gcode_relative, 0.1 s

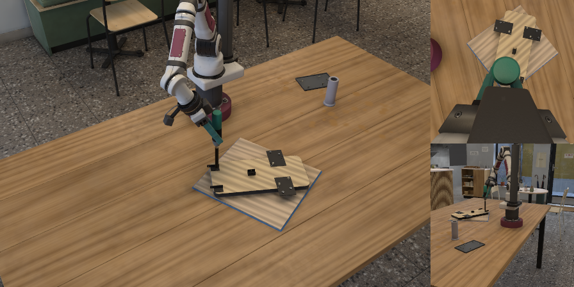R 310 -171 170, 17 47 -87, 94 -34 0, 30. Camera 1183 -754 1045, -63 42 -65, 55 83 0

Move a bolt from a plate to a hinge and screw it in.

G91 G1 X-0.5 Y-1.0 Z2.3 A0.0 B0.0 C0.0 S0.3
